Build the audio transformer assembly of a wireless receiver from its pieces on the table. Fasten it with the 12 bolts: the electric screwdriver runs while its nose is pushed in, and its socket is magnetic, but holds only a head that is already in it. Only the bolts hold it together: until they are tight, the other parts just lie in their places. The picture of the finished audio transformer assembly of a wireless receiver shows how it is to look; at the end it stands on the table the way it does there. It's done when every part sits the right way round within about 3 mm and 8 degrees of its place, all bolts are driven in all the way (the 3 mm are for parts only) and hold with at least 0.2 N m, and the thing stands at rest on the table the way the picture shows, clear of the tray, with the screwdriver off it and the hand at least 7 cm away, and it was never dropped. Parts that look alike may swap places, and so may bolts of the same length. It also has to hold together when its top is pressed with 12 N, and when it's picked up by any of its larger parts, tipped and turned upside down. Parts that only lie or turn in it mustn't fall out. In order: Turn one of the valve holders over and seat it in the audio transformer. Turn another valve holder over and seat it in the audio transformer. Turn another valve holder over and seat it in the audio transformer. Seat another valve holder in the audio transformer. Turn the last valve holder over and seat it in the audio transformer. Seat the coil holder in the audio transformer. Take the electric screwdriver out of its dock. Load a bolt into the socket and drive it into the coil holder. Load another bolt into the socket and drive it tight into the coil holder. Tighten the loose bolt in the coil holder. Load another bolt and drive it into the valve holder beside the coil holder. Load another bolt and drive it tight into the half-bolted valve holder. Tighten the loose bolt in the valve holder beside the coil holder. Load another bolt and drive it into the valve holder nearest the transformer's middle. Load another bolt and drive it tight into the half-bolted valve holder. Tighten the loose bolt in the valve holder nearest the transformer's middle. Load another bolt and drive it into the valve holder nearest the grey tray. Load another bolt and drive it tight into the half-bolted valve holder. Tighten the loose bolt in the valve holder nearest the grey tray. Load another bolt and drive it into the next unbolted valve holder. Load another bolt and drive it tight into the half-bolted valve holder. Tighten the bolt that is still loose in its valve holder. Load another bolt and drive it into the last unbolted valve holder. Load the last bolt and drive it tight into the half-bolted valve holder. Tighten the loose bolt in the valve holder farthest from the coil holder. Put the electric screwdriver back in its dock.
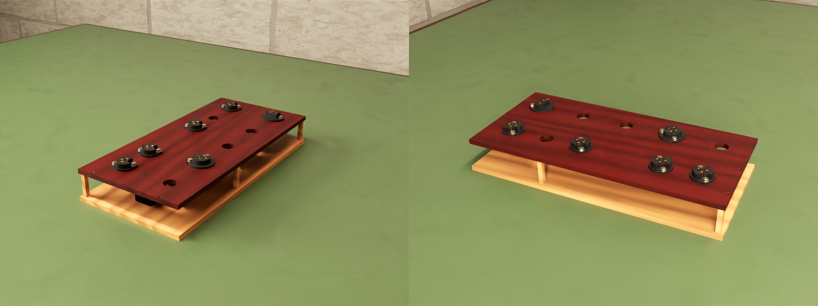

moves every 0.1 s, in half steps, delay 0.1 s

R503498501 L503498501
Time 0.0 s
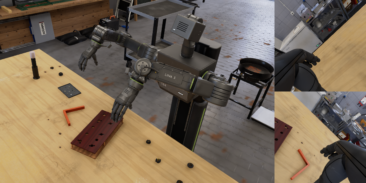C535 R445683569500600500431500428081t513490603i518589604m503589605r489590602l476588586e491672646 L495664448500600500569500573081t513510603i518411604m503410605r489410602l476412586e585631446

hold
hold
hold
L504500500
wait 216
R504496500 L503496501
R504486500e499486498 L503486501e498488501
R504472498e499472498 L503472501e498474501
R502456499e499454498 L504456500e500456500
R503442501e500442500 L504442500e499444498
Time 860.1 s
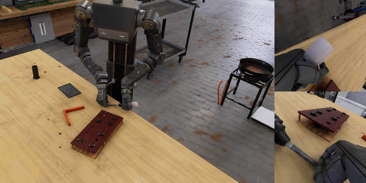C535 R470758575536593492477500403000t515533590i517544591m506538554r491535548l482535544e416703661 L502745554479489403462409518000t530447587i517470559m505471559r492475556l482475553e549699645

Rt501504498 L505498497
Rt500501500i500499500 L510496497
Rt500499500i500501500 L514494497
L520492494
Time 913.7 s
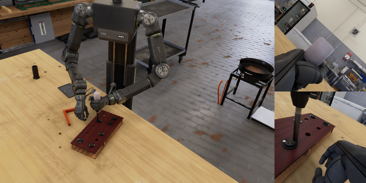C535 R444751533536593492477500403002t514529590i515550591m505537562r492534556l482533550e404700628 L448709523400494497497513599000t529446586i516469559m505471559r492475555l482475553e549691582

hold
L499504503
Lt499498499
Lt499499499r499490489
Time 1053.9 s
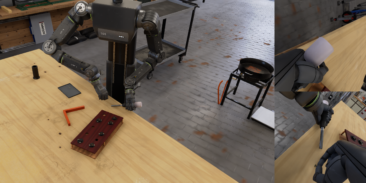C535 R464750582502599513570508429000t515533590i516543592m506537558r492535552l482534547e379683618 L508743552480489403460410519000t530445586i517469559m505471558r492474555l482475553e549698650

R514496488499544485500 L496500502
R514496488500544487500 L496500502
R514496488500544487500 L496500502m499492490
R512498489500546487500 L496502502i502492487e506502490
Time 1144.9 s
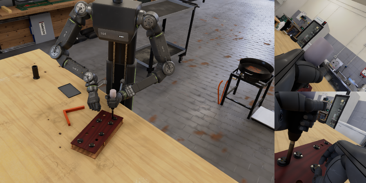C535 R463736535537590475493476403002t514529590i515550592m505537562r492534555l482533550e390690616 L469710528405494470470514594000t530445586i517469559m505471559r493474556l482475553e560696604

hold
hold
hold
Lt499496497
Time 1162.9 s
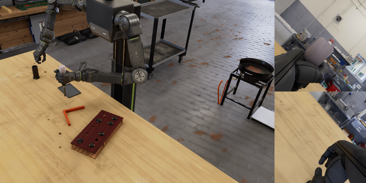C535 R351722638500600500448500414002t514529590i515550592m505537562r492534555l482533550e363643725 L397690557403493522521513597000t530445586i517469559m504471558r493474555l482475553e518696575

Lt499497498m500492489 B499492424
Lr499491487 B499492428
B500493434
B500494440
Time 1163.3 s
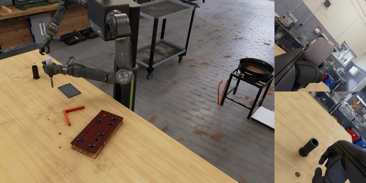C535 R348723673500600500428500430002t514529590i515550592m505537562r492534555l482533550e380643751 L372690583411493546544513589000t530445586i517469559m504471558r493474555l482475553e496696570

B499495446
B499495453
B500496462
B500497471
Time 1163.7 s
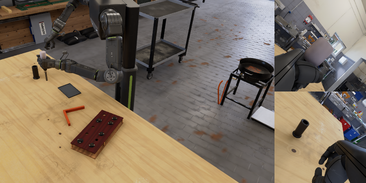C535 R352722695500600500418500442002t514529590i515550592m505537562r492534555l482533550e396643768 L361690602420493559558513581000t530445585i517469559m504471558r493474555l482475553e480696569

Lm501492489 B500498480
B500499489
hold
hold
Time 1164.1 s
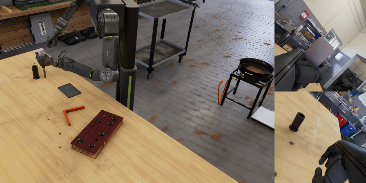C535 R353723701500600500415500447002t514529590i515550592m505537562r492534555l482533550e403643773 L358690609423493563562513577000t530445585i517469559m505471558r493474555l482475553e474696570

hold
hold
Lt498497498m499493489l500491487
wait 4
Lr498491487
hold
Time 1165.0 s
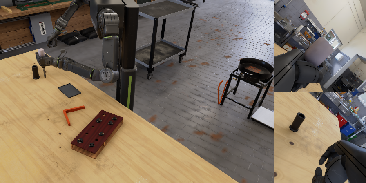C535 R353722701500600500415500447002t514529590i515550592m505537562r492534555l482533550e403643773 L358690608423493563562513577000t530445586i517469559m504471558r492474555l482475553e474696570

hold
Lt499497499
Lr499491488
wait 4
Lm500492489l500492486
hold
Lt499497497r500491487
hold
hold
L499498503500502500500
L492498515501506502500
L482498531505510504500
L470496556506520508500
L458496576507528510500i502492487
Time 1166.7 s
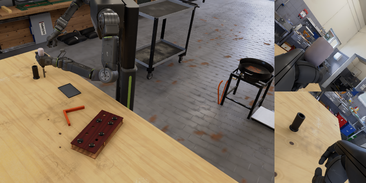C535 R353722701500600500415500447002t514529590i515550592m505537562r492534555l482533550e403643773 L357690610424492564563513576000t530445585i517469559m505471558r493474555l482475553e472697571

L448498592507534510500t499497499
L444498601506536508500r499491488
L447498606502538504500t499499500
L447496608500540500500t499500500i501492487
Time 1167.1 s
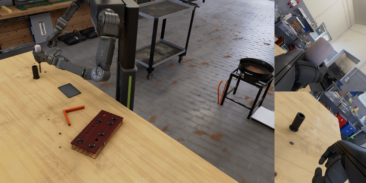C535 R353722701500600500415500447002t514529590i515550592m505537562r492534555l482533550e403643773 L348690625438483576575514565000t530445585i517469558m505471558r493474555l482475553e458697573

L447496606494542496500
L443494603490540494500
L445498598486538491500
L448500587484532490500r498491487
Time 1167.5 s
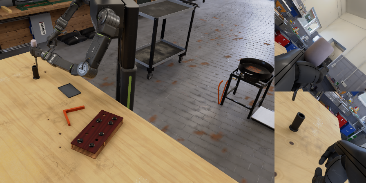C535 R353722701500600500415500447002t514529590i515550592m505537562r492534555l482533550e403643773 L339689645457483589588514545000t530446586i517469558m505471558r493474555l482475553e439692575

L459502568486524491500
L472500546487518493500
L486498525
hold
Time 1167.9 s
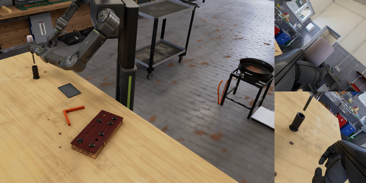C535 R353723701500600500415500447002t514529590i515550592m505537562r492534555l482533550e403643773 L332690658472491595595513529000t530446586i517469558m505471558r492474555l482475553e423683578

hold
hold
Ll499492486
Lt498498499r499491487
hold
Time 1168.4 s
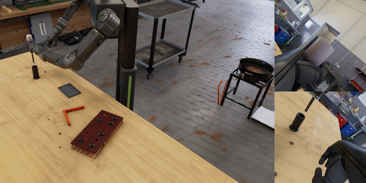C535 R353722701500600500415500447002t514529590i515550592m505537562r492534555l482533550e403643773 L331690659473493596595512527000t530446586i517469558m505471558r492474555l482475553e421682579

hold
Lm501492490
Lt499499499
Lr500491488l500492486
hold
hold
Lm500492489l500491486
Li500491488
Lm499492489
Lr499491487
Lt499498500
hold
hold
Li501492487
hold
Lt499497498r498491487
hold
Li502492487
Lt499497498
hold
Lt499498499
Lt499499499
hold
Lr499491488
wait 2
Ll501491486
L504498498i501491488r500491487
L504502498
L504508498
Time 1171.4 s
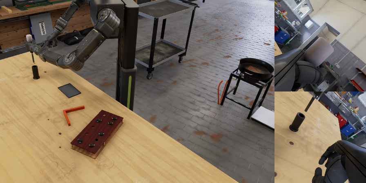C535 R353722701500600500415500447002t514529590i515550592m505537562r492534555l482533550e403643773 L331690659473493596595512527000t530446586i517469558m504471558r493474555l483475553e421682579

L504516495l500492486
L504522495
L503524496
L504524498
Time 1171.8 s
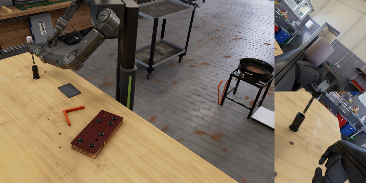C535 R353722701500600500415500447002t514529590i515550592m505537562r492534555l482533550e403643773 L331693659473493596595512527000t530446586i517469558m504471558r493474555l482475553e421682579

L506520499r499491487l500492486
L506514499m501492489
hold
hold
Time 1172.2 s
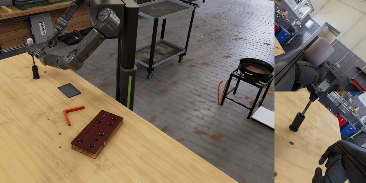C535 R353722701500600500415500447002t514529590i515550592m505537562r492534555l482533550e403643773 L332697659473493596595512527000t530446586i517469558m505471558r493474555l482475553e421682580

hold
Lr498491488
Lm500492489
Ll499492486
Lm499492489
hold
hold
Li501491488
Lt499498499
Lr499491487l500491486
Lt499497499
hold
Lt498497499
Ll500491486
Lr500491487
hold
hold
Lt498496498
hold
hold
Lt499496497
Lm500493489r499491487
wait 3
L504498498i501492487
L504500498
Lt498496497
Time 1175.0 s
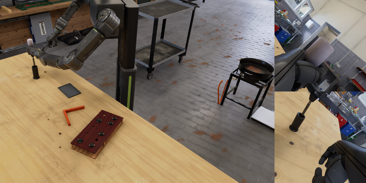C535 R353722701500600500415500447002t514529590i515550592m505537562r492534555l482533550e403643773 L332697659473493596595512527000t529445586i516469559m504471558r493474555l482475553e421682580

L504504498r498491487
L504504498m501492489
L504506498
L504508498
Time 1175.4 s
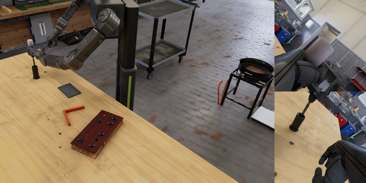C535 R353722701500600500415500447002t514529590i515550592m505537562r492534555l482533550e403643773 L332698659473493596595512527000t529445585i516469559m505471558r492474555l482475553e421682580

L504510498
L504510498
L504508498m500492489
L504508498
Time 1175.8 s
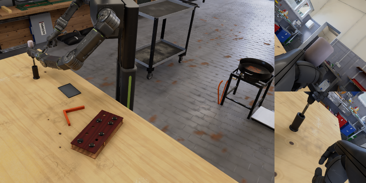C535 R353722701500600500415500447002t514529590i515550592m505537562r492534555l482533550e403643773 L332700658473493596595513527000t529445585i516469559m505471558r492474555l482475553e420682581

L504506498t499496498r499491487
L504504498m499492489
hold
Lt498496498
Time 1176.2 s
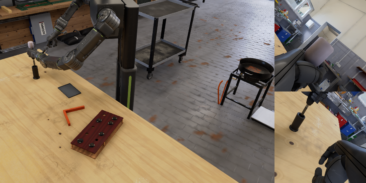C535 R353722701500600500415500447002t514529590i515550592m505537562r492534555l482533550e403643773 L332701658474493596595512527000t529445585i516469559m505471558r492474555l482475553e420682581

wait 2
Li502492487r500491487
hold
Lt499497498
Lt500499499
hold
Lt499499500m500492489
hold
L504500498
L504504498i501492487r499491488
L502512499
L502522499
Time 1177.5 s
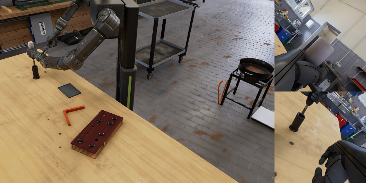C535 R353722701500600500415500447002t514529590i515550592m505537562r492534555l482533550e403643773 L332702658473493596595512527000t530447587i517469558m505471558r493474555l482475553e420682581

L501530497
L503538501
L503540501r498491487
L502542499
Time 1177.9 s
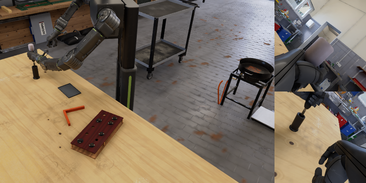C535 R353722701500600500415500447002t514529590i515550592m505537562r492534555l482533550e403643773 L332707658474493596595513527000t530447587i517469558m505471558r493474555l482475553e419682584

L501536497
L501530497
L503520501
L503510501
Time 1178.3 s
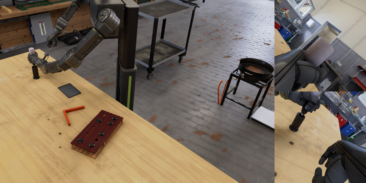C535 R353722701500600500415500447002t514529590i515550592m505537562r492534555l482533550e403643773 L332714658474493596595513527000t530447587i517469558m505471558r492474555l482475553e418683589

hold
hold
Lr499491488
Li501492487
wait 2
Lm501492490
hold
Lr500491487
hold
L504500498m500492489
L504502498
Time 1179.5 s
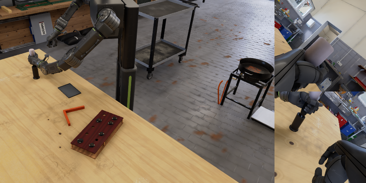C535 R353722701500600500415500447002t514529590i515550592m505537562r492534555l482533550e403643773 L332715658474493596595512527000t530447587i517469558m505471559r493474555l482475553e418683590

L501506497
L501508497m499492489
L502508499i500491488
L504508500r499491488
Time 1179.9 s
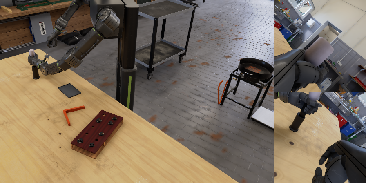C535 R353722701500600500415500447002t514529590i515550592m505537562r492534555l482533550e403643773 L332716658474493596595513527000t530447587i517469558m505471558r493474555l482475553e418683591

L504508500
L504508500t499498498
L504508500
L503506501i501492487
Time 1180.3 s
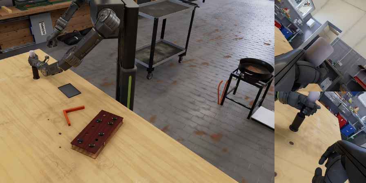C535 R353722701500600500415500447002t514529590i515550592m505537562r492534555l482533550e403643773 L332718658474493596595512527000t529447587i516469559m504471558r493474555l482475553e418684593

L503504501t499498498
L503502501r498491487
L503496501t499497499
Li501492487
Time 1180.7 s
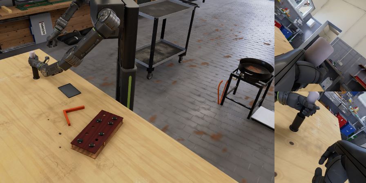C535 R353722701500600500415500447002t514529590i515550592m505537562r492534555l482533550e403643773 L332719658474494596595513527000t529446585i516469559m504471558r493474555l482475553e417684594

Lt499497499
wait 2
Li502492487
Lr499491487
Lt499496498m500492489
Lt499498499
Lt499499499
Li500496495m500498497r500496496l500495494
Lt499503504i500500504m500498500
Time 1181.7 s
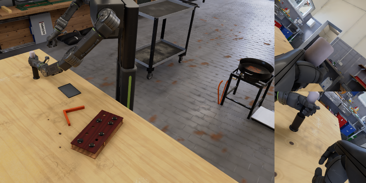C535 R353722701500600500415500447002t514529590i515550592m505537562r492534555l482533550e403643773 L332719658474494596595513527000t530446586i517469558m504471558r492474555l482475553e418684594

L503498501t498515513i500497525m500497513r500498505l500497498
Lt493540520i502476544m499476538r498489529l500498512
Lt489550515i502447541m499452543r496460544l497479532
Lt488542506i503450522m499445530r495446539l494449532
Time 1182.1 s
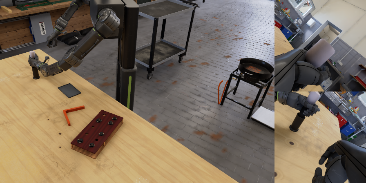C535 R353722701500600500415500447002t514529590i515550592m505537562r492534555l482533550e403643773 L332719658473494596595513527000t528462599i517467584m504467575r493473566l481474558e418684594

Lt489529497i499464500m500462509r498448517l495446519
L503498501503500501500t493516496i499486496m500485500r501470501l497460500
Lm500493499r502488498l501482494
L504498503r501495498l501492496
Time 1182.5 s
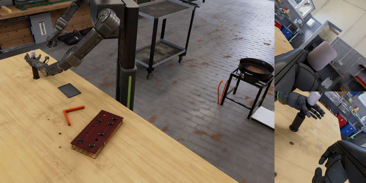C535 R353722701500600500415500447002t514529590i515550592m505537562r492534555l482533550e403643773 L332719658474494596595513527075t515504605i518418606m504415606r488418604l475424591e417684594

hold
hold
hold
hold
hold
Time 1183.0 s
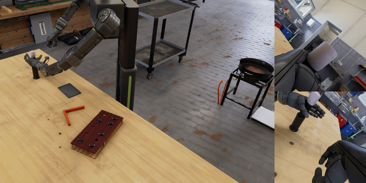C535 R353722701500600500415500447002t514529590i515550592m505537562r492534555l482533550e403643773 L332719658474494596595513527081t513510603i518415605m503411605r489410602l476412586e417684594

L504498498
L506498490
L509500473
L510500454
L510500436
L509498426
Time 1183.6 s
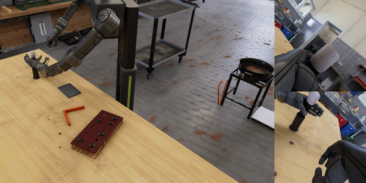C535 R353723702500600500415500447002t514529590i515550592m505537562r492534555l482533550e403643773 L332719655474493596595513527081t513510603i518414605m503411605r489410602l476412586e418684591

L512498422
L512500422
L513500424
L512502427
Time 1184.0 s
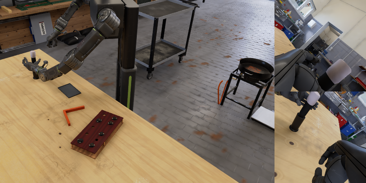C535 R353722701500600500415500447002t514529590i515550592m505537562r492534555l482533550e403643773 L334720642473493596595512527081t513510603i518414605m503411605r489410602l476412586e420682582

L510502436
L507502449
L506500468
L504498482
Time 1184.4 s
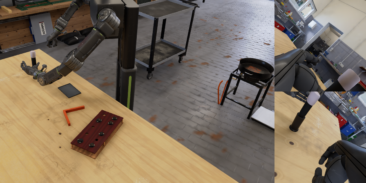C535 R353722701500600500415500447002t514529590i515550592m505537562r492534555l482533550e403643773 L335720631474493596595512527081t513510603i518414605m503411605r489410602l476412586e422681577

hold
hold
hold
hold
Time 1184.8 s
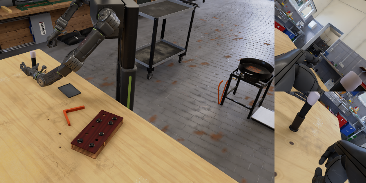C535 R353722701500600500415500447002t514529590i515550592m505537562r492534555l482533550e403643773 L335720629474493596595513527081t513510603i518414605m503411605r489410602l476412586e422680575

hold
hold
hold
hold
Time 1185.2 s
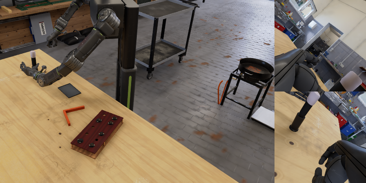C535 R353722701500600500415500447002t514529590i515550592m505537562r492534555l482533550e403643773 L335720629474493596595513527081t513510603i518414605m503411605r489410602l476412586e422680575

hold
hold
hold
hold
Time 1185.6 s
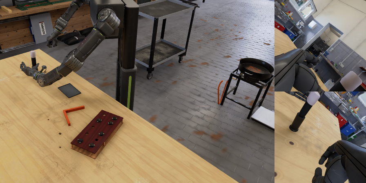C535 R353722701500600500415500447002t514529590i515550592m505537562r492534555l482533550e403643773 L335720629474493596595513527081t513510603i518413605m503411605r489410602l476412586e422680576

done
